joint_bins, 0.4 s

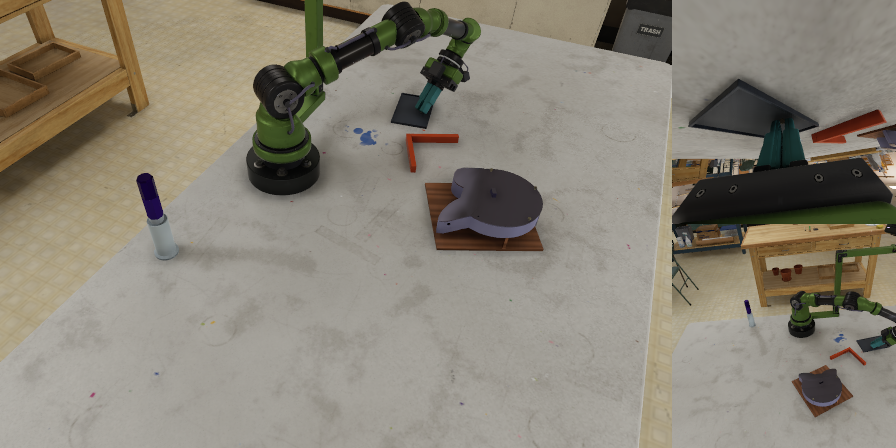R joints -52 70 28 52 -76 135 136, 205 385 21, -23 -63 -74, 94 -34 0, 6. Camera 542 -841 811, -31 64 -70, 90 44 1

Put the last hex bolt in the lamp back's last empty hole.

131 115 128 136 131 130 126 9
